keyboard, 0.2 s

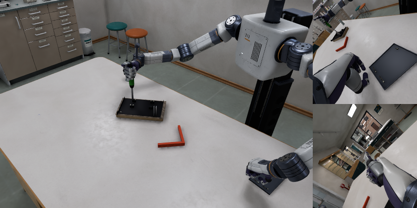R -109 607 1108, 46 -5 -89, -89 -4 -46, 0, tips 54 100 78, 23 34 62, 6 29 63, -11 30 69, -28 41 75. L 404 810 600, 0 100 0, 46 0 -89, 0, tips 18 -36 106, 18 -58 108, 6 -44 74, -10 -40 66, -22 -39 60. Base. Camera 856, 0 59 81, 100 0 0

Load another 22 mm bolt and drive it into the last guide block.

R> r6 w1 L> x1
